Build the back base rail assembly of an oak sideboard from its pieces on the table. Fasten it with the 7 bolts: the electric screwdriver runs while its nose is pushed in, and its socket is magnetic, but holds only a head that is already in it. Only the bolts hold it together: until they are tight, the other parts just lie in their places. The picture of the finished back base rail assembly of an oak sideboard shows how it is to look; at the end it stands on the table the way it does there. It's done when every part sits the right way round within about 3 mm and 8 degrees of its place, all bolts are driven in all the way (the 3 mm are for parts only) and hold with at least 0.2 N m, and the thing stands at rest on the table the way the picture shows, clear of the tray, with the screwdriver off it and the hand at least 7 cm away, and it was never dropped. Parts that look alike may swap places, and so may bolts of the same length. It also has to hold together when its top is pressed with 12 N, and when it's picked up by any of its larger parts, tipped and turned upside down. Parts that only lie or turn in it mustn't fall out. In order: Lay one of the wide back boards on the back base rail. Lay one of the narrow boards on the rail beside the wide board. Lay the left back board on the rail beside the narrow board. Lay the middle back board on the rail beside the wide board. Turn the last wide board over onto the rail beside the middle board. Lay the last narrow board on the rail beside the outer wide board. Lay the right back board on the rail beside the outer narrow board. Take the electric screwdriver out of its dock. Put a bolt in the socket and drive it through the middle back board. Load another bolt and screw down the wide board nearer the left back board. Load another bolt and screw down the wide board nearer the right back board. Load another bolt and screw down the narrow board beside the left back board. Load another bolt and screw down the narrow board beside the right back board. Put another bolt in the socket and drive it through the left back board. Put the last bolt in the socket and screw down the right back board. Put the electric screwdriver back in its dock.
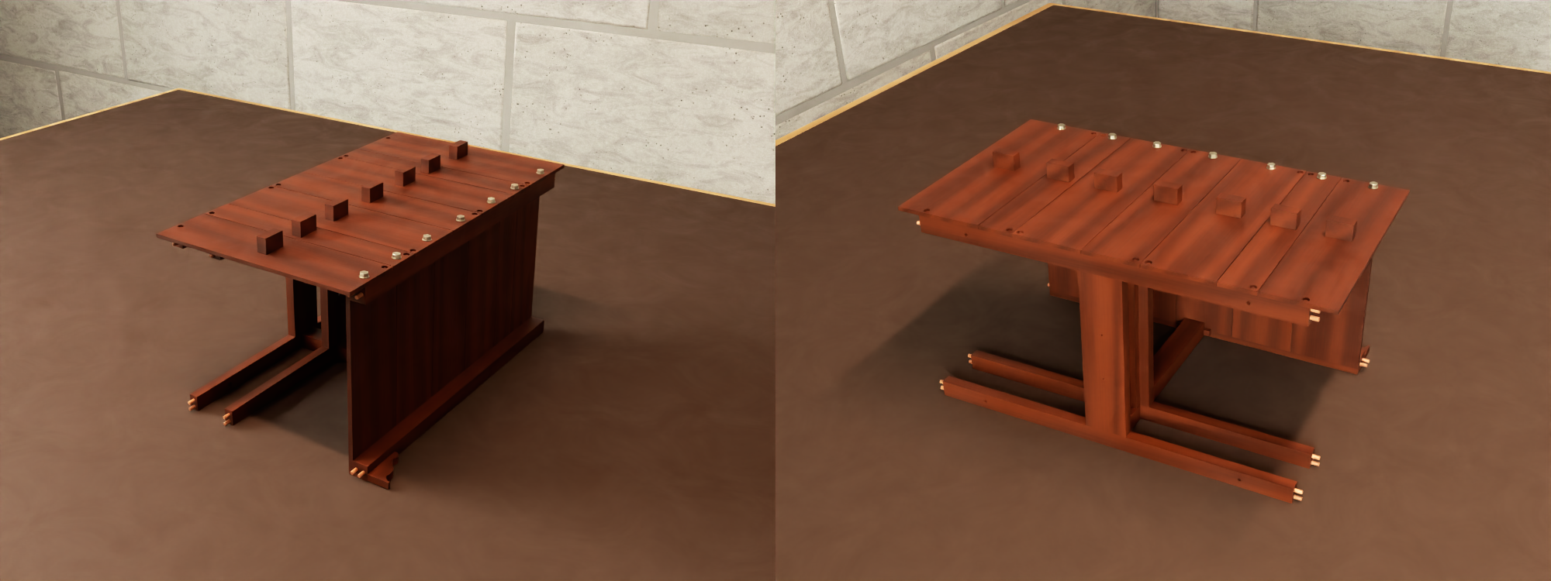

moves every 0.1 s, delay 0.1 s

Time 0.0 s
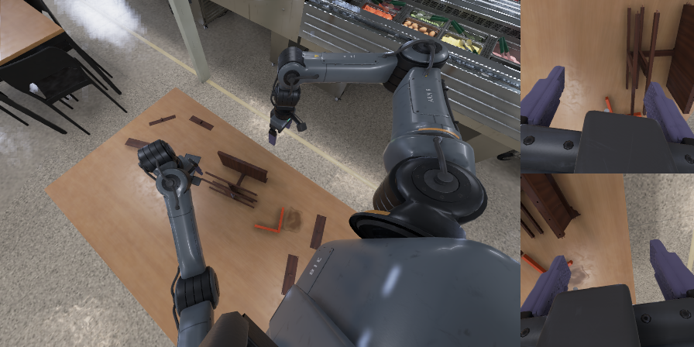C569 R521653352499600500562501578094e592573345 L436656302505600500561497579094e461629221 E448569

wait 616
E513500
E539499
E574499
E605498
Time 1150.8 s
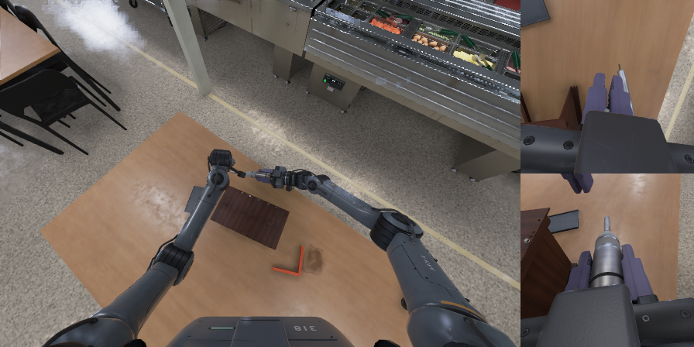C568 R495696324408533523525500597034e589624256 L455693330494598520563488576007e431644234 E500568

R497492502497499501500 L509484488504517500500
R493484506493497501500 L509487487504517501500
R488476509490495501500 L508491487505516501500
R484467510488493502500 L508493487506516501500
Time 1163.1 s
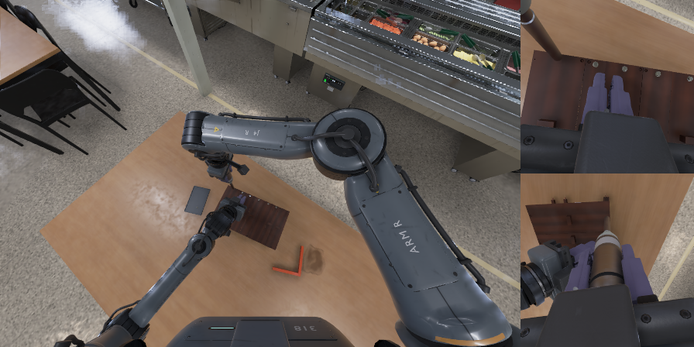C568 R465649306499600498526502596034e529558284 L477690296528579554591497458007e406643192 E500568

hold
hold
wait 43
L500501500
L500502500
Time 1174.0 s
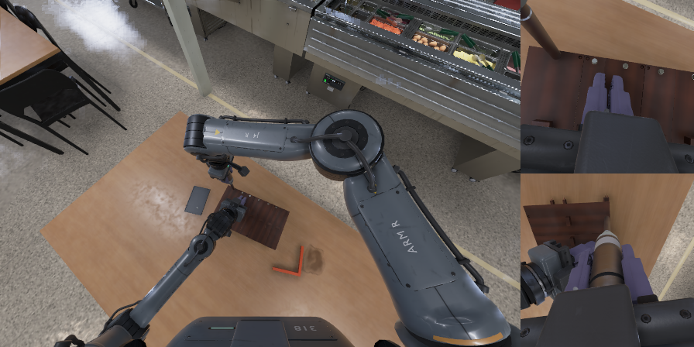C568 R465651306499600499526501596034e529559284 L478692296528579555591497458007e407643191 E500568

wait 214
R500496500
R499493500
R499488501
R500484501
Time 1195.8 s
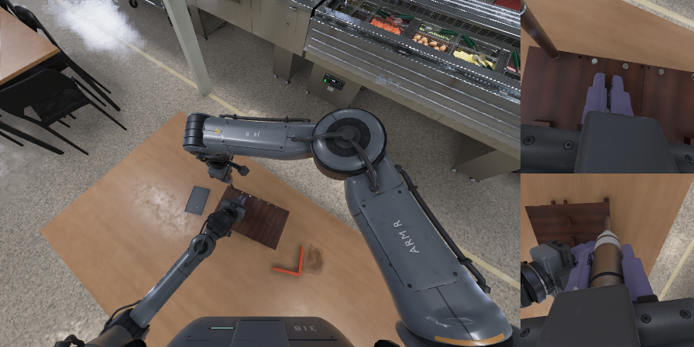C568 R464650306498600499526501596034e529558284 L478692296528579555591497458007e407643191 E500568

R501484500
R501488500
R500492500 L500499500
R500496500 L499496501
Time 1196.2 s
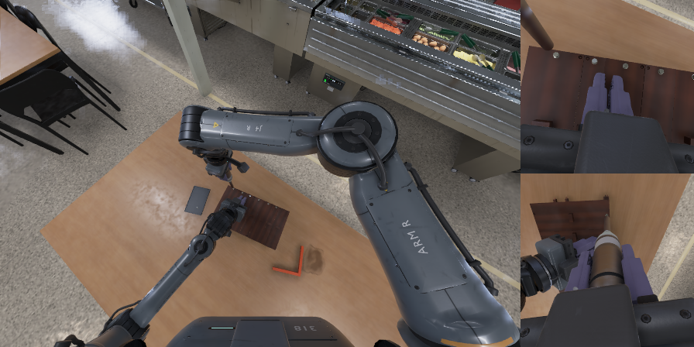C568 R465644306498600499526501596034e530554284 L478692296528579554591497458007e407643191 E500568

L497489501500502501500
L495483499501503502500
L490480497502506505500
L485479496502509507500
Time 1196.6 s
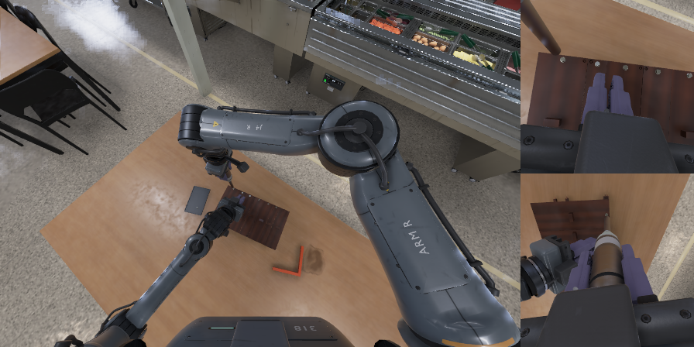C568 R465644306498600499526501596034e530554285 L475686295528579554588501453007e403642191 E500568

L481480496503511508500
L479482496504513509500
L477484495503513510500
L476485495503513511500
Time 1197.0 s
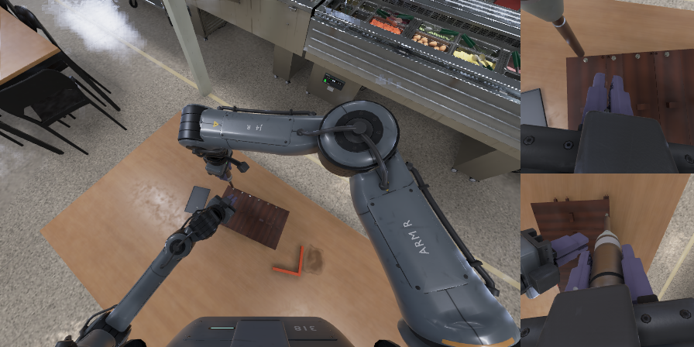C568 R465644306498600499526502596034e530554285 L466678293527581553577515438007e394638191 E500568

R499497500499499500500 L475488495503513511500
R498496499498499502500 L475491495502513511500
R496493498496498504500 L473494497501513512500
R495490497493497507500 L471497500501512512500
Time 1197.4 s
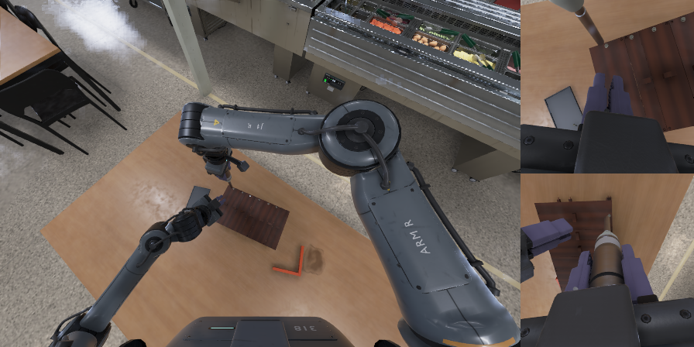C569 R464643306496600497525504597034e531554285 L456674290523583551562528427007e387633192 E500568

R493487496491496509500 L469501501500512511500
R493487495489495511500 L468505500500513511500
R493489496489495512500 L469508501500513511500
R494493496489495512500 L471511502499513510500
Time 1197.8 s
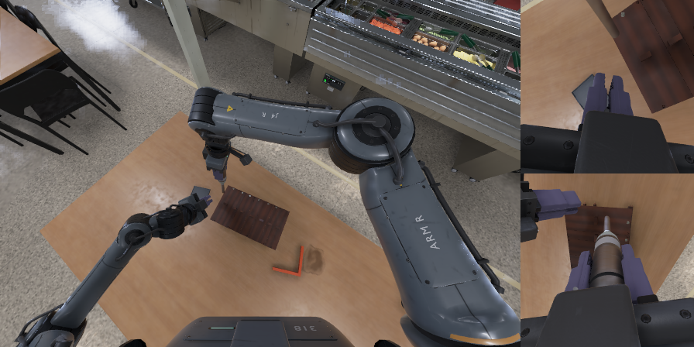C568 R462637304483597481517521596034e536555286 L442675290518586548541538417007e377626196 E500568

R494497496489495512500 L474512505499514510500
R494500498490496513500 L477513504499514509500
R495503500491496513500 L481514504499515508500
R495505502491495514500 L483517504498515507500
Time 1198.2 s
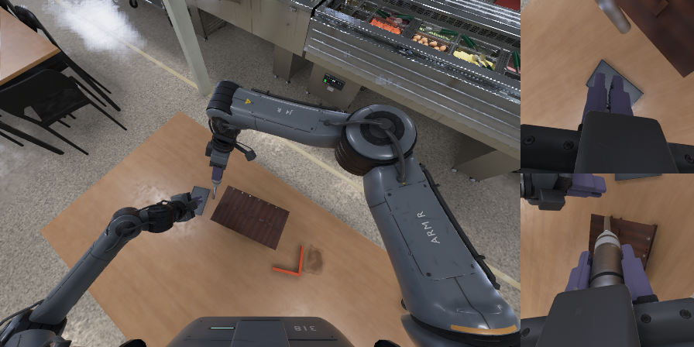C568 R460637303467588465504538592034e541560288 L431680292516589543517541410007e370619199 E500568

R496508503491495514500 L484518505498515507500
R498511505492496513500 L486518503499516507500
R500513507492496514500 L489519503498516506500
R502513508492496515500 L490520503497516506500
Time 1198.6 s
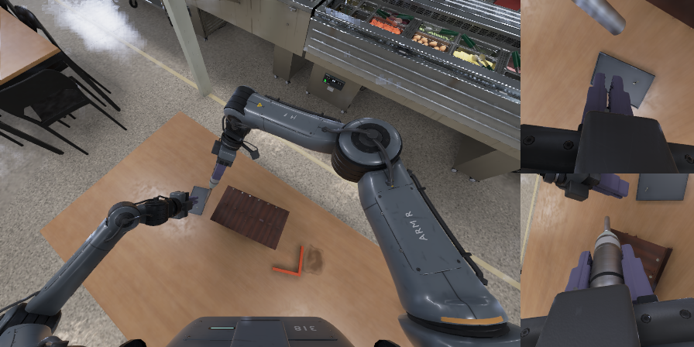C568 R459642306451571450486551585034e542570288 L423689293516592536487538408007e368616204 E500568

R505515512493497515500 L491519504497516506500
R506518516494499515500 L493520502497516506500
R508521518496501515500e495526495 L494521501496516506500
R510521519498503515500 L494521500495516506500
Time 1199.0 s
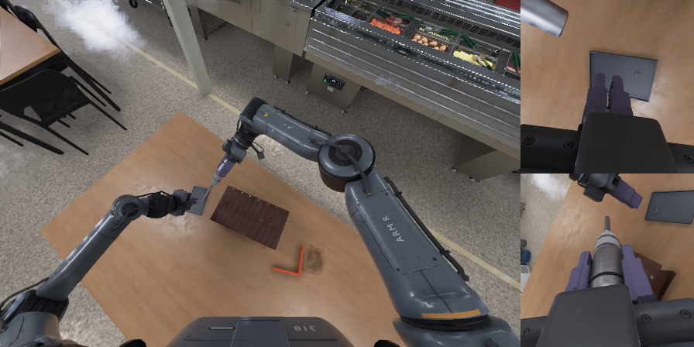C568 R462651312438554443472553580034e538580286 L419698294515595527462531413007e369618211 E500568

R514521520499506515500 L494521499494516505500
R515521519501508514500 L493522497493515505500
R516521519503511512500 L494524496492514506500
R515518519504512511500 L496526496491514505500
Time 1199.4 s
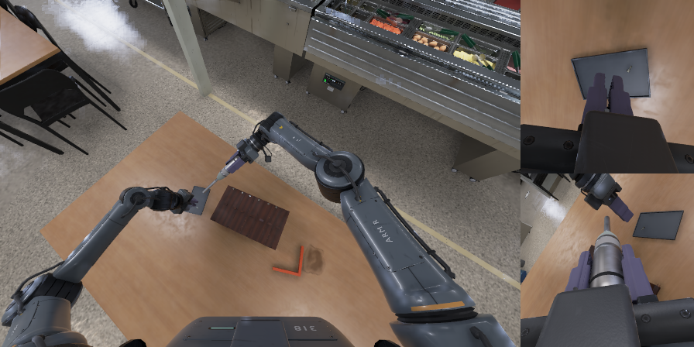C568 R468661320422540451471546584034e543592284 L416708293512598514441518422007e373620219 E500568

R514515518505513510500 L496526496490513504500
R512513516506514508500 L495527494489513504500
R513511513507514507500 L496526493490511504500
R515509511508514506500 L497524493491510503500
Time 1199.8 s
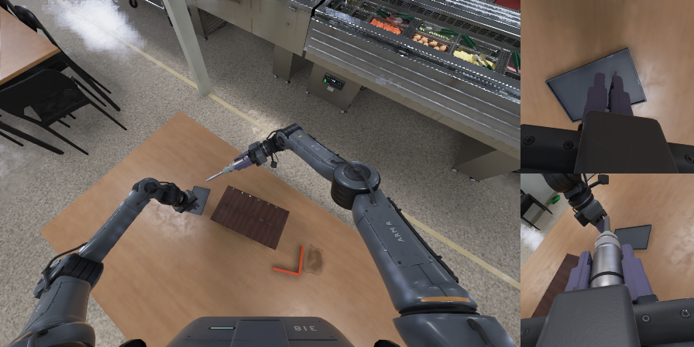C568 R474668327410533472484535592034e558601281 L414720291508600497426504433007e380624230 E500568

R516509508508514505500 L497518495492507502500
R516510506508514504500 L497511498495504501500
R518513504509514504500 L497505499497503501500
R520518502510514503500
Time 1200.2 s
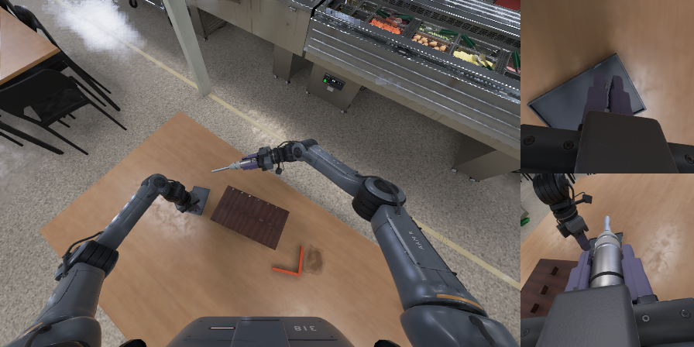C568 R481674329404529495502522598034e576612273 L413725289505599487420497440007e385625236 E500568

R523524498510513501500 L500501500500500500500
R523529495510512499500
R521531492509510498500
R518530492508507497500
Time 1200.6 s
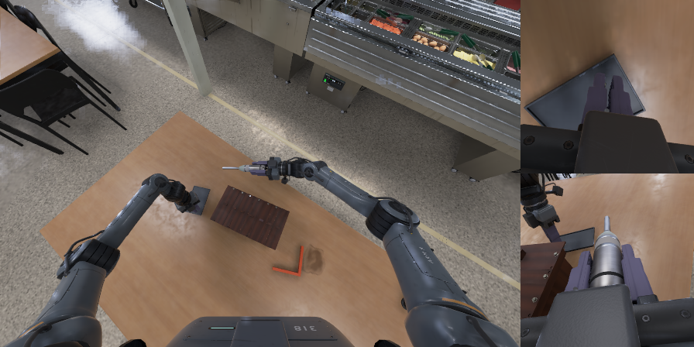C568 R490687326406529517520507598034e586621261 L413726289505599487420497440007e385625236 E500568

R514524493506505497500 L500499501
R510515495504503498500
R506507497
hold
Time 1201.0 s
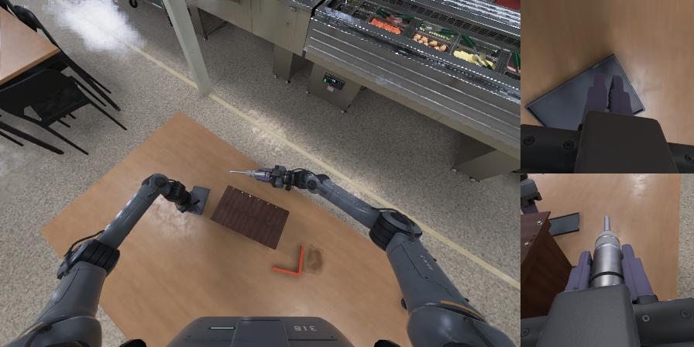C569 R495695324408531524525500597034e588624256 L413726289505599487420496440007e385625236 E500568

hold
hold
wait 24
L500501500
L499504501
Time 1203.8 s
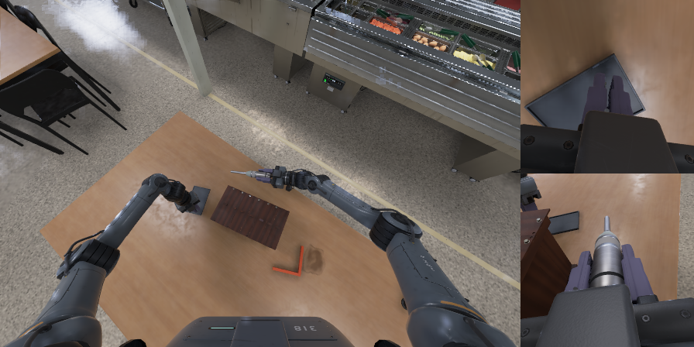C568 R495695324408532523525500597034e589624256 L413726289505599487420497440007e385625236 E500568

L499508501
L500510501
L500511501
L500510500
